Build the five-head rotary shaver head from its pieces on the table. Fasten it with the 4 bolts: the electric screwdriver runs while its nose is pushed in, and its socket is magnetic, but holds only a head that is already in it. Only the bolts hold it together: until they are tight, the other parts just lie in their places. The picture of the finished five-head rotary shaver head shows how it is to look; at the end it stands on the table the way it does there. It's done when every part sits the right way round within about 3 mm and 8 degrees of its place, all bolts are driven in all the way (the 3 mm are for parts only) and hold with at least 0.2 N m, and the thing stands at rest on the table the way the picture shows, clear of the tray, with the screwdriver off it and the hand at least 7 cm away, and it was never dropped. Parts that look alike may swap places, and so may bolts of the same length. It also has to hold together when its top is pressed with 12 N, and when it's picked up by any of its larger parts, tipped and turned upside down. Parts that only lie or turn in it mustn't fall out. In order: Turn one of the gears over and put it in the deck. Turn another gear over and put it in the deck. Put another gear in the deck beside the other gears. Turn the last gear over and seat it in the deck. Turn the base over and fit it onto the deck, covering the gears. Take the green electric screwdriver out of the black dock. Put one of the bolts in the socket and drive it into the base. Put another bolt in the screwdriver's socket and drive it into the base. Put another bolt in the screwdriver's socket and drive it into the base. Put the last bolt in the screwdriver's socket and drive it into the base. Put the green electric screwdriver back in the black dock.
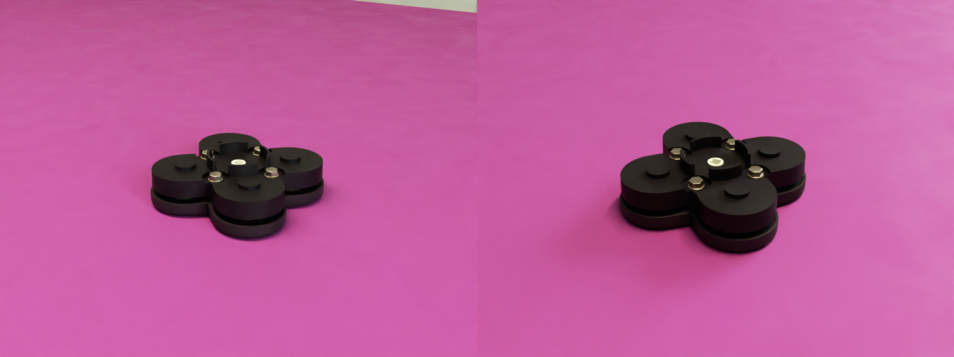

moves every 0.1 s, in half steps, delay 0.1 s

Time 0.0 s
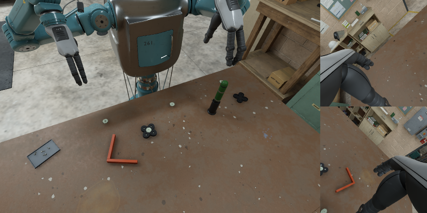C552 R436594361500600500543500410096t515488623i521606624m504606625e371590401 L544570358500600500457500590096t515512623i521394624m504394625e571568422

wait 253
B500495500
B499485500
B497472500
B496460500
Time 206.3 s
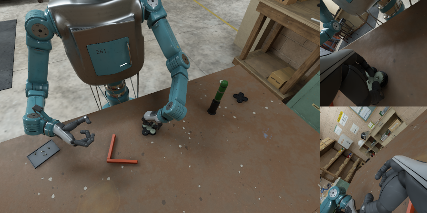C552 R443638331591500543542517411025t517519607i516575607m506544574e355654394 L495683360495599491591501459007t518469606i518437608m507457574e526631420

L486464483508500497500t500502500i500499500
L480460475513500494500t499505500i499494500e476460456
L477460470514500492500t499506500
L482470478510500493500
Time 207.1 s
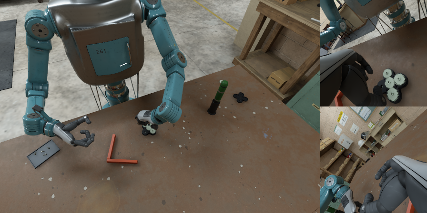C552 R443638331590500543542517411025t517519607i516575607m506544574e355654394 L490672355500600500591500459020t517478607i517429608m507457574e520622410

hold
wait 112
L502496503500498500500
L514482512500488497500e534500520
L530472525500474493500
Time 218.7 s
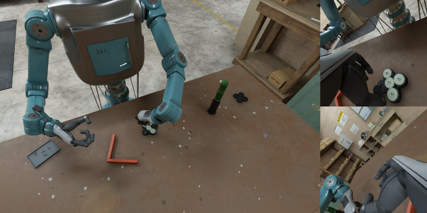C552 R443638331591500543542517411025t517519607i516575607m506544574e355654394 L490672355500600500592500460020t517478607i517429608m507457574e521622410

L549482546496456488500e588520577
L563496561494442487500t500501500i500499500
L566500566492434489500
L564500563489432491500
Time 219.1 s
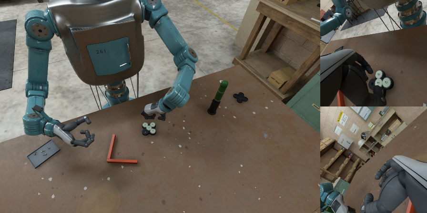C552 R443638331590500543542517411025t517519607i516575607m506544574e355654394 L500668363508600498599491489020t517478607i517428608m507457574e538626425

L560504558488432494500
L560506553490432497500
L560504551493432500500
L560502551493432500500
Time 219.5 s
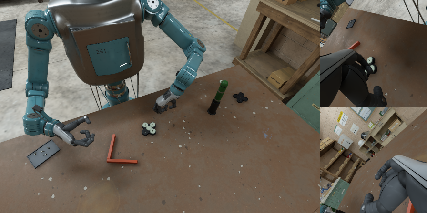C552 R443638331590500543542517411025t517519607i516575607m506544574e355654394 L514669376516599496591487540021t517479607i517428608m507457574e551629451

L560502551494432502500
L561502548493432505500
L559500546495432506500
L561500548497432507500t500501500i500499500
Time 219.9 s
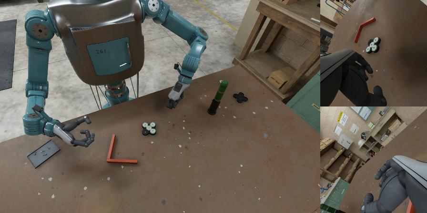C552 R443638331590500543542517411025t517519607i516575607m506544574e355654394 L527669386515599499560492580021t517479607i517428608m507457574e556625473

L562500547499432508500
L563500548500432510500
L565502550501432509500
L566502549501432509500
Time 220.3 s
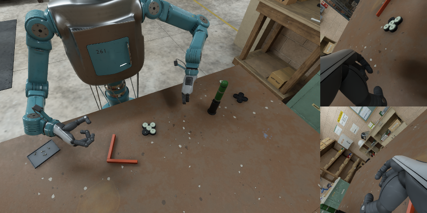C552 R443638331590500543542517411025t517519607i516575607m506544574e355654394 L540669397508600504514495599023t517479607i517427608m507457574e559615488

L567502546501432509500
L567502546502432510500t500501500i500499500
L566502549502430510500
L566502549504430509500
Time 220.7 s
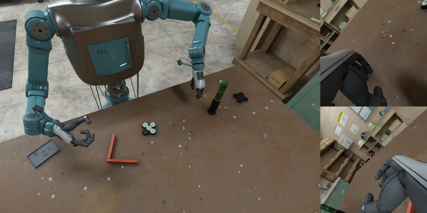C552 R443638331591500543542517411025t517519607i516575607m506544574e355654394 L552669406500600506471494595023t517480607i517427608m507457574e560602496

L566504549504432509500
L566504552503430508500
L565504554505430507500
L566502556505430504500
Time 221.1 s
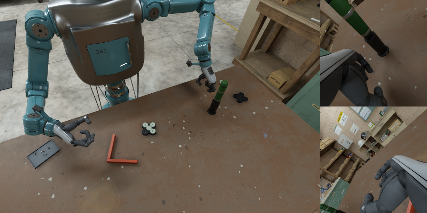C552 R443638331591500543542517411025t517519607i516575607m506544574e355654394 L568670417488599505424487564024t517480607i517426608m507457574e562587496

L566500559506432501500
L566500559506432501500t499501500i499499500
L568502555506432498500
L568504555507432493500
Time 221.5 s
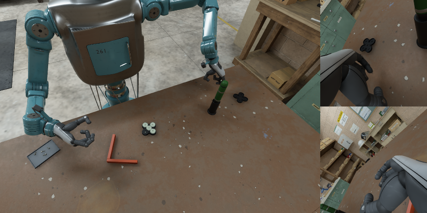C552 R443638331591500543542517411025t517519607i516575607m506544574e355654394 L583670429484599501403484518024t517481607i517426608m507457574e562580496

L564504553508432487500
L560506551508434484500
L553514544506440481500
L543524536503452480500
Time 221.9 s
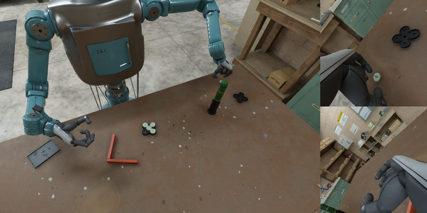C552 R443638331591500543542517411025t517519607i516575607m506544574e355654394 L597671440491600499406491468026t516481607i516425608m507457574e561589497

L523542523504472488500
L510550510
L501534502
L500510500
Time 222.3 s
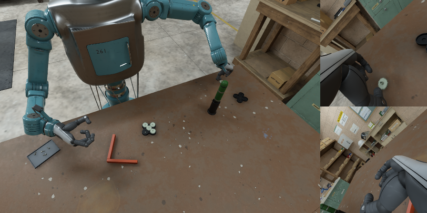C552 R443638331591500543542517411025t517519607i516575607m506544574e355654394 L604679446499600500416500446026t516481607i516425608m507457574e560604497

hold
hold
hold
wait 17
L500502500500510500500
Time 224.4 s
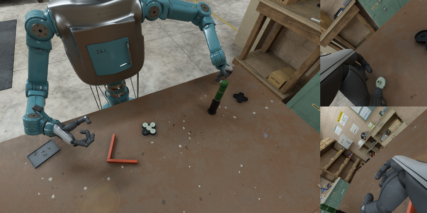C552 R443638331591500543542517411025t517519607i516575607m506544574e355654394 L604680446500600501415500447026t516481607i516425608m507457574e559605497

L500504500500524500500
L500504500500536500500
L500504500500538500500i500501500
L500506500498538501500
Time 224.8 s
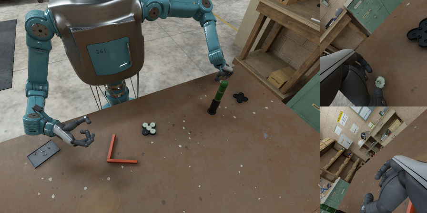C552 R443638331590500543542517411025t517519607i516575607m506544574e355654394 L604681446500600501407501464026t516481607i516425608m507457574e560599498

L502506499498538501500
L500504500500538500500t500499500
L500504500500538500500
L500504500500538500500
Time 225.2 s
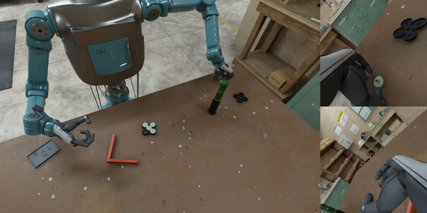C552 R443638331591500543542517411025t517519607i516575607m506544574e355654394 L604682446500600501400500491025t516481607i516426608m507457574e562587497

L500504500498538501500
L500504500498536501500
L502504499500536500500i500501500
L502504499500536500500i500502499
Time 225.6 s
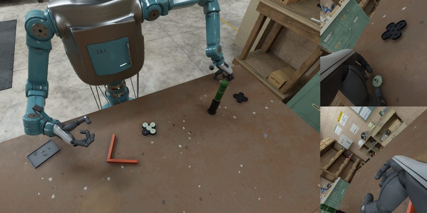C552 R443638331591500543542517411025t517519607i516575607m506544574e355654394 L603683446500600500402500519024t516481607i516426608m507457574e562580495

L500508500500532500500t501497499i501504498m500500498
L500512500500522500500i501503499m500500497
L500518500t500497499i500503499m500500497
L501516502t500498500i500502500m500500497
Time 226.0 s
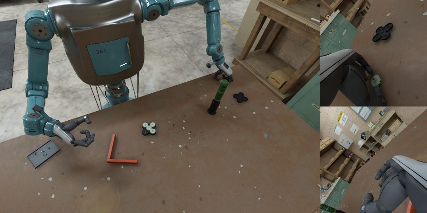C552 R443638331591500543542517411025t517519607i516575607m506544574e355654394 L604685446500600500408500538020t517478606i517429606m507457572e562579495

L500508500t500498500i500502500m500500497
Lt500498500i500502500m500500497
Lt500498500i500502500m500500497
Lt500498500i500502500m500500497
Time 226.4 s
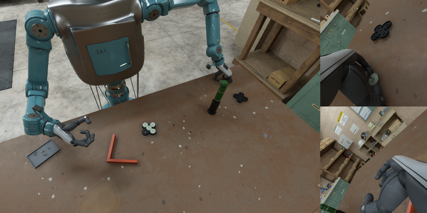C552 R443638331591500543542517411025t517519607i516575607m506544574e355654394 L604687446500600500408500538016t516475606i517432606m507457568e562581496

Lt501498500i500502500
Lt501498500i500502500m500499498
Lt500498500i500503500
Lt500497499
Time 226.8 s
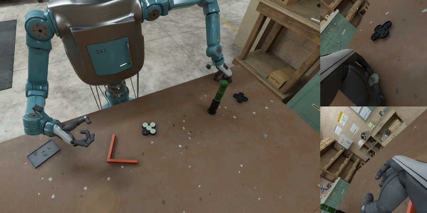C552 R443638331591500543542517411025t517519607i516575607m506544574e355654394 L603687446500600500408500538014t517473606i517434607m507456565e562582496

Li500503500
L500498500t500497499
Li500503499
L500498500t501497499i501504499
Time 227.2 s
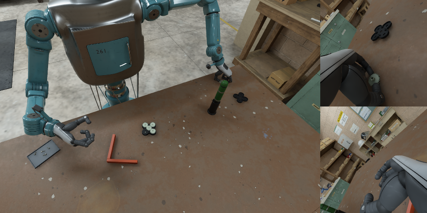C552 R443638331591500543542517411025t517519607i516575607m506544574e355654394 L603686446500600500408500538012t517472606i517434607m507456565e562581495

L500496500
Lt500497499
hold
hold
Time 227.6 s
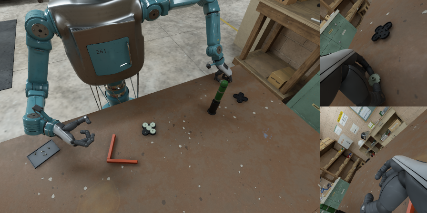C552 R443638331591500543542517411025t517519607i516575607m506544574e355654394 L603686446500600500408500538012t517472607i518435607m507456565e562581495

hold
hold
Le493518525
Re500500500
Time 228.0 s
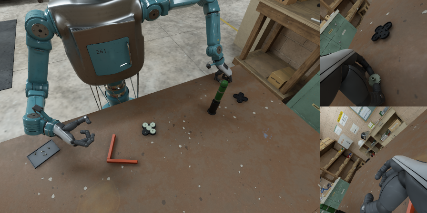C552 R443638331591500542542517411025t517519607i516575607m506544574e355654394 L604686446500600500408500538012t517472607i518435607m507456565e562581495

L500500500e497508510
Re498510497 L498504501500500500500
L502496499e498500504
hold
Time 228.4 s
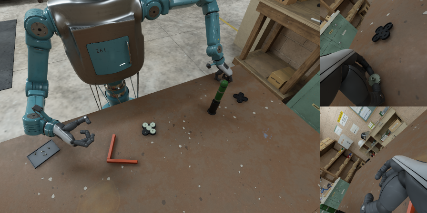C552 R443638331590500543542517411025t517519607i516575607m506544574e355653394 L603686446500600500408500539012t517472607i518435607m507456565e561582498

hold
hold
hold
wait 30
Le497506507
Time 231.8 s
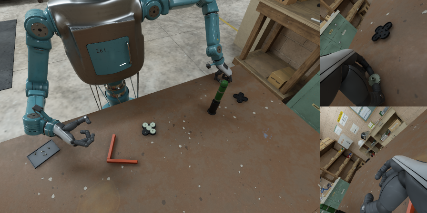C552 R443638331591500543542517411025t517519607i516575607m506544574e355653394 L603686446500600500408500538012t517472607i518435607m507456565e561583498

Re499504498 L500498500
R515500507489500495500 L499476498e496484505
R531502513476500487500 L494452495
R540498518469500483500 L479440481496500508500
